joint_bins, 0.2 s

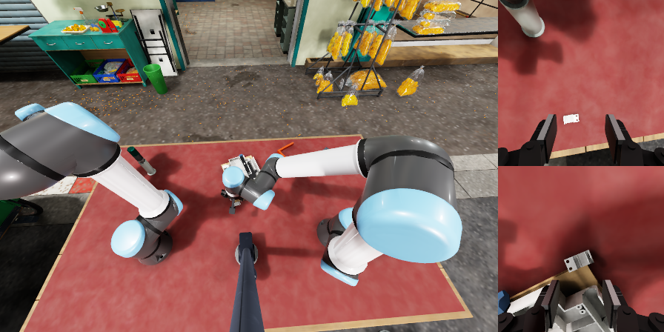R joints 55 11 124 140 96 65, 246 38 73, 13 2 -99, 18 98 4, 44. L joints -55 5 106 95 92 32, 417 705 189, -17 -19 -97, -98 7 16, 50. Camera -89 -5 852, 56 -4 -83, -6 -100 0

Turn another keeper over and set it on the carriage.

131 127 132 134 131 104 139 128 128 128 128 128 128 149
